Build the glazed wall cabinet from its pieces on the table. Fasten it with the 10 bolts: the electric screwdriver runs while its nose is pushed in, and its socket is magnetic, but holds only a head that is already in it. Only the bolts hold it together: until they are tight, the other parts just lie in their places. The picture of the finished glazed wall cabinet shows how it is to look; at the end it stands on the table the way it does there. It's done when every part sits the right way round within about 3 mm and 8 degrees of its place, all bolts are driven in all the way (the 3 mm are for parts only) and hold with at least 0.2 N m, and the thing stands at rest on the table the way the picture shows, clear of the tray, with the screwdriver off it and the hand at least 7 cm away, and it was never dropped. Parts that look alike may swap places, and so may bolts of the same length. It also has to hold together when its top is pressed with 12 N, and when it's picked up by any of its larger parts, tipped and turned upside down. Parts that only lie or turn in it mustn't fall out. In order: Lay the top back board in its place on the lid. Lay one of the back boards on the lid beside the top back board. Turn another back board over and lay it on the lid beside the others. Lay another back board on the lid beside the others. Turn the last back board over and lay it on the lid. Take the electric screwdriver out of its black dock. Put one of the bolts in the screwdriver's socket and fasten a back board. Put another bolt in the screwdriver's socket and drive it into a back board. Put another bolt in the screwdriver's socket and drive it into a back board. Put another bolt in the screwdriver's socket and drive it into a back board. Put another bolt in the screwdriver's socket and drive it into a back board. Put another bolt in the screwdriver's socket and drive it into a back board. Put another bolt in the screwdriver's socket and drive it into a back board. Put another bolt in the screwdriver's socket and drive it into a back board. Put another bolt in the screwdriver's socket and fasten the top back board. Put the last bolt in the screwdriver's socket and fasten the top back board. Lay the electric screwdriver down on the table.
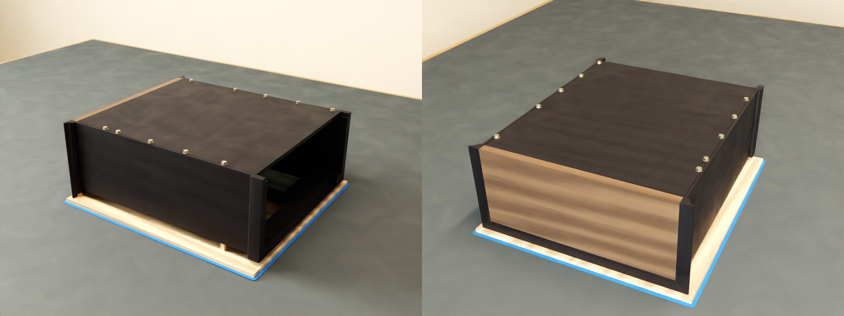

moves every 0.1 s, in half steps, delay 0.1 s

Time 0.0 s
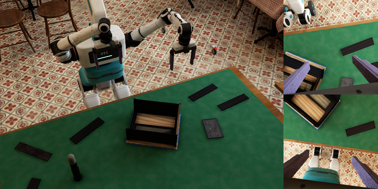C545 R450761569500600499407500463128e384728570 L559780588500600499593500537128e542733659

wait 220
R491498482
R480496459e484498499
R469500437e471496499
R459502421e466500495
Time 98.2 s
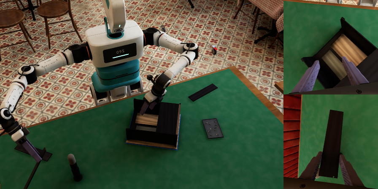C545 R374794436554577466463558573052e344745534 L503805519466594508564517575068e568742576

R583462555546522446500 L481472481538438519504
R591474561547520448500 L481470481538440517500
R593486563550516452500 L481470481541442516500
R595492564552512452500 L481470481545444515500
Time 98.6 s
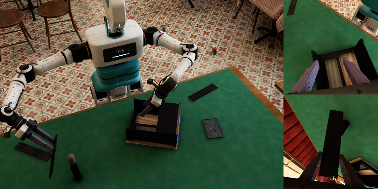C545 R393785448577559477500536593052e340747539 L499798515448585512519498598072e566743574

R593496561553510455500 L481470481550446515504
R589494560556506460500 L484468480550446515500
R589492560558502460500 L484470480552450514500e482500485
R593492561559498463500 L484472480557452513500
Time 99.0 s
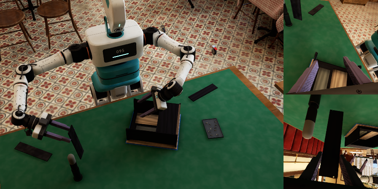C545 R413783462592537491513493599052e338751542 L494791511433572516480462590076e563744571

R591492562558496465500 L482472479557454513505
R588492566560492467500 L482474483559458512500
R585492567561488470500 L481476487562462510500
R586494565561484470500e525514470 L478480490562464510500
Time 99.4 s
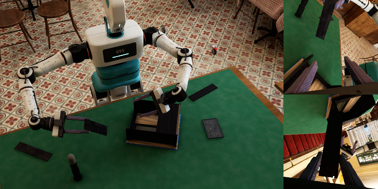C545 R433781476599511505502447585052e339754540 L491785507420557519459425553081e558746567

R584504562560480472500 L473486493552472509500
R583514562561476474500 L468492495533484507500
R574522557558474478500e554538453 L460502499516492503505
R566526548553474482500 L454512504
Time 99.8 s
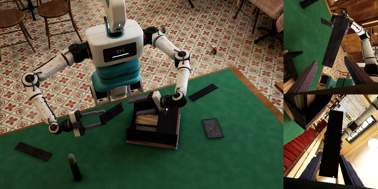C545 R452781490597484519476416549052e347760532 L485781505413543521458410512081e555748565

R557524536542476487500 L463512504
R541522529531480489500 L482506502500500500497
R523516518517488493500
R510508508507496498500
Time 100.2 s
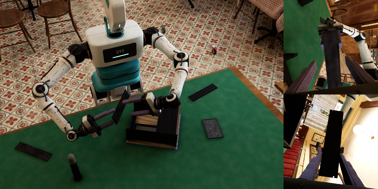C545 R465787499589465528460409513052e360769524 L477783506412543521458410509086e554750564

L500500500
hold
hold
hold
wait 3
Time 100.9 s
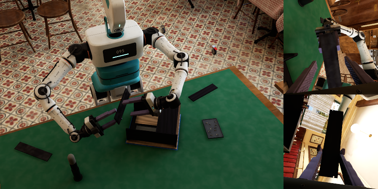C545 R466788500589463528459409510052e361770523 L477783506412543521458410509083e554750564

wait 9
L494502500
L475510504499498502500
L462516506499496502494e503502503
Re501498496 L462518506
R500498500 L467516504500500500486
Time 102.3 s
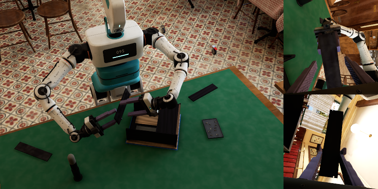C545 R466788500589463528459409510052e360771523 L472786506412542520459409509083e554750564

L477512505
L486512504
hold
hold
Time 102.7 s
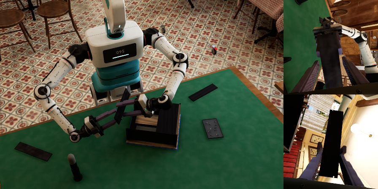C545 R466788500589463528459409510052e361769523 L467788507411542520459409509069e553751564

L500500500500500500460
L500500500500500500460
L500500500500500500490
L500500500500500500490
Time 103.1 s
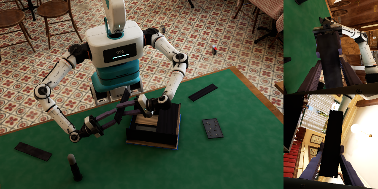C545 R466788500589463528459409510052e361769523 L467788507411542520459409509052e553751564

L500500500500500500490
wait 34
R500500500500500500525
hold
hold
hold
hold
hold
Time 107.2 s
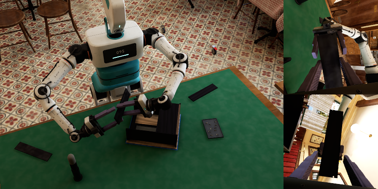C545 R466788500589463528459409510077e361769523 L467788507412542520459409509052e553751564

R492504497
R477512494
R461518489 L500500500
R455522485
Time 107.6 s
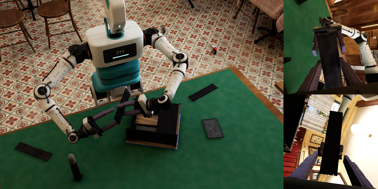C545 R462789499589463528459409510077e360770523 L467788507411542520459409509052e553751564

R460506486 L509506503498498493500
R475478494 L523516506496498482500
R480470497496500505500 L537524510494498468500
R470488496488502517500 L547530512491498459500
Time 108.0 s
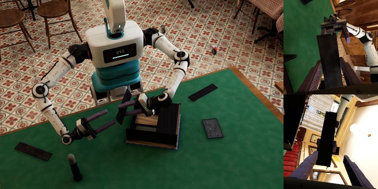C545 R455788497589464528460409510077e358769525 L470791508416551518450414511052e555748565

R452510492480502527500e461456521 L555534512490498454500
R434530488473502535500 L559534514493498453500
R420540486469502540500 L559534514493498453500
R410544484469500542500 L557532513490498454500
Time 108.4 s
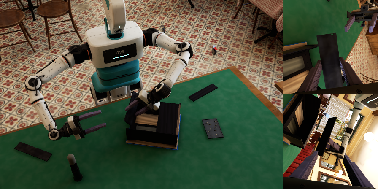C545 R443792495595490530482405527077e349761530 L482798511438577512424437514052e557736569

R411546482468498544504 L555530512490498454500
R414546479468496544500e477470524 L557528511491498453500
R412546479468494544500 L557528511491498453500
R406546479468494544500 L557528511490498454500
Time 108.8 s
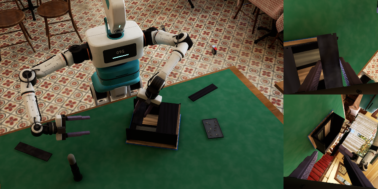C545 R423802490591529529512414549081e342754537 L495805513469595504407469517052e555723572

R401548479470492545497 L554528510491498459500
R401546479472490545500 L540526505493498466500
R404544478471488547500 L527530503496498475500
R402546477471486547500 L514536503
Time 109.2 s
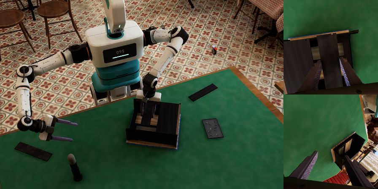C545 R401812486573564523534436568078e338752541 L505812515497600498401498516052e549714573

R399548474474486546500 L507532504
R397548473476484547500e496490505
R396544475477484549500 L500502500
R398540478477484549500
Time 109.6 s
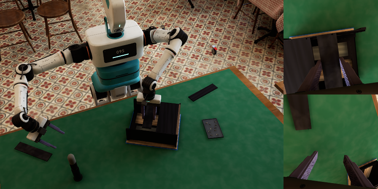C545 R378822480544589514543465583078e337750543 L507816516500600497401500516052e547715571

R403540480479482548504
R408538479482482547500
R423538484485486539500
R448538491491490527497
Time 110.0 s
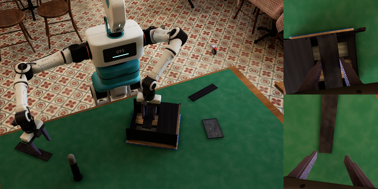C545 R357831476509600503540493592082e335750545 L507817516500600497401500516052e547714571

R470540496495496513500
R487546495498498506500
R494540498
hold
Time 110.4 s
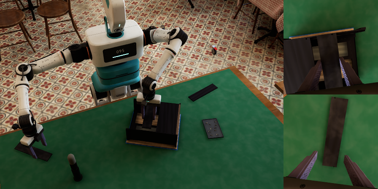C545 R351840475499600501537500593079e336751545 L507817516500600497401500516052e547714571

L500500500
hold
R500500500
hold
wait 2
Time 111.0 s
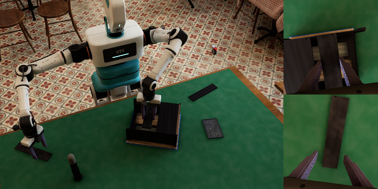C545 R351841475499600500537500593079e336751544 L507817516500600497401500516052e547715571

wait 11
L503504499
L511512493e514520496
L516516491e522528497
L512514496
L506510502498500499500
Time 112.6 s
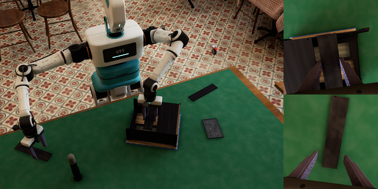C545 R351841475499600500537500593079e336751544 L509819514499600497401500516052e550718570

L501508504
L500506506
L500506506
L501506504
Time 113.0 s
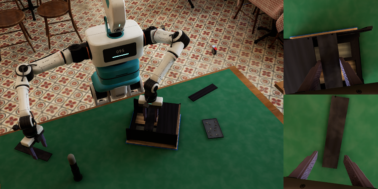C545 R351841475499600500537500593079e336751544 L509821515500600497401500516052e550719570

L501504504
L501504504502500501500
L501504504504500499500
L501506504504500499500
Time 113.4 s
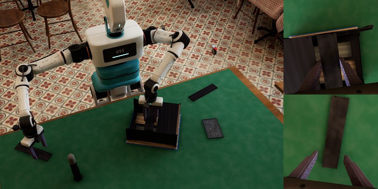C545 R351841475500600500537500593079e336751544 L509822515500600497401500516052e551719570

L503506505504500499500
L503506505504500499500
L501504503
L502504501
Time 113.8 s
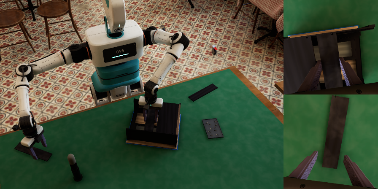C545 R351841475499600500537500593079e336751544 L510823516500600500401500516052e550720569

hold
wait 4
L500504500502500501514
L500504500502500501507
hold
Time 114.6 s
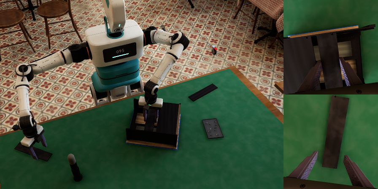C545 R351841475499600500537500593079e336751544 L510823516500600500401500516052e550720569

hold
hold
hold
L500494500
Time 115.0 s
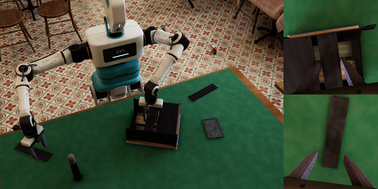C545 R351841475499600500537500593079e336751544 L510823516500600501401500516059e550721569

L500482500
L496474501
L490478503
L477486511
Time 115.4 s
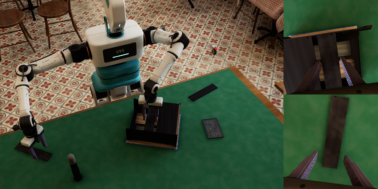C545 R351841475499600500537500593079e336751544 L509819516500600501401500516059e550719570

L452492522
L433498530
L428502531
L443510525
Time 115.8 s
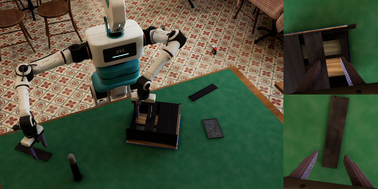C545 R351841475499600500537500593079e336751544 L498818521500600500401500516059e545716569

L470522513
L495528503
L507526498
L514518496
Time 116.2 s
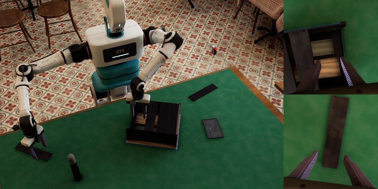C545 R351841475499600500537500593079e336751544 L492823523500600501401500516059e541717566

L522510497
L524506498
L520504498
L513500498
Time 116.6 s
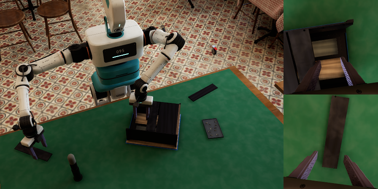C545 R351841475499600500537500593079e336751544 L497825523500600501401500516059e543719566

L509498499
L507500498
hold
hold
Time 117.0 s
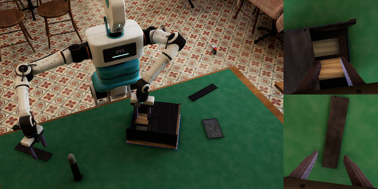C545 R351841475500600500537500593079e336751544 L498825522500600501401499516058e545719567

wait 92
L503500499
L496498501
L489490502
L488470504
L493450502
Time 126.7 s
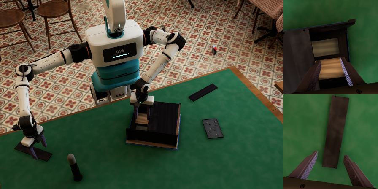C545 R351841475499600500537500593079e336751544 L497824522500600501401500516059e544718567

L496430499
L499418497e498460525
L502416501
L502422501
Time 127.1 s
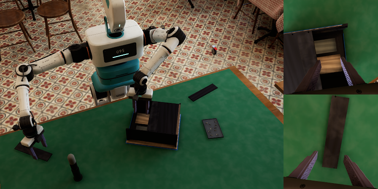C545 R351841475499600500537500593079e336751544 L496809523500600500401500516059e544711571

L503438499
L501456498
L500478500
hold
